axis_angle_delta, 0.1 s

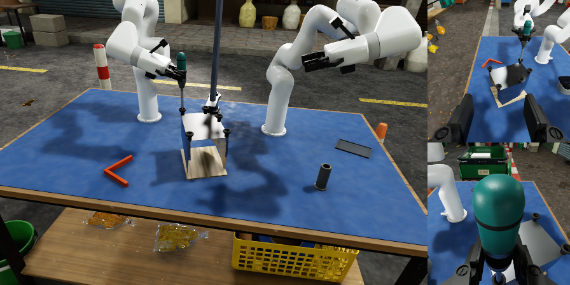R 332 -88 349, 0 95 -32, 100 0 0, 34. L 472 360 470, -1 -94 -34, -100 1 0, 62. Camera 1356 196 705, -84 -11 -53, -15 99 4

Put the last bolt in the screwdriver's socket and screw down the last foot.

right position: 0.0 0.0 -0.6; rotation: -0.03 0.98 0.20 0.2; gripper: 2.4
left position: 0.0 0.0 0.0; rotation: -0.89 0.04 -0.46 0.1
